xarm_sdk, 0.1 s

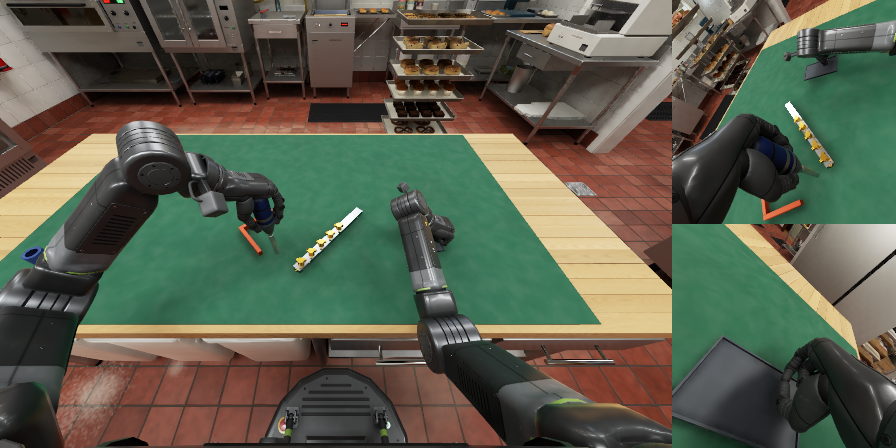R 532 -307 9, 1 -12 -99, 11 -99 12, 0, tips 18 40 105, 19 54 107, 6 45 63, -10 43 56, -22 42 51. L 419 147 229, 0 0 -100, -71 71 0, 25, tips 15 -24 124, 23 -64 126, 7 -65 125, -10 -43 56, -22 -42 51. Base. Head 0 46. Camera 106 1 588, 65 0 -76, 0 -100 0
right.set_servo_cartesian([532.4, -307.1, 9.2, 173.0, 0.1, 6.5])
right.set_gripper_position(0)
right.move_thumb(18.1, 40.4, 105.1)
right.move_index(19.1, 53.7, 106.9)
right.move_middle(6.4, 44.9, 62.9)
right.move_ring(-10.1, 42.7, 56.0)
right.move_little(-21.8, 42.1, 50.9)
left.set_servo_cartesian([419.1, 147.2, 229.3, -179.9, -0.2, -135.1])
left.set_gripper_position(222)
left.move_thumb(14.7, -24.3, 124.4)
left.move_index(23.0, -64.1, 125.6)
left.move_middle(6.9, -64.7, 125.1)
left.move_ring(-10.1, -42.6, 55.9)
left.move_little(-21.7, -41.8, 50.8)
base.move(0.0, 0.0, 0.0)
head.move(0.0, 45.7)

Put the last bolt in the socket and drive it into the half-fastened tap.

right.set_servo_cartesian([532.4, -306.9, 28.3, 172.9, 0.0, 6.5])
right.set_gripper_position(5)
right.move_thumb(18.5, 42.3, 104.2)
right.move_index(19.3, 52.2, 105.8)
right.move_middle(6.4, 44.9, 64.1)
right.move_ring(-10.1, 42.6, 57.3)
right.move_little(-21.8, 41.1, 51.9)
left.set_servo_cartesian([418.6, 147.5, 230.4, -179.9, -0.2, -135.1])
left.set_gripper_position(89)
left.move_thumb(17.9, -57.4, 112.4)
left.move_index(20.5, -45.9, 118.6)
left.move_middle(5.7, -50.1, 118.0)
left.move_ring(-10.6, -42.1, 56.3)
left.move_little(-21.2, -41.5, 51.1)
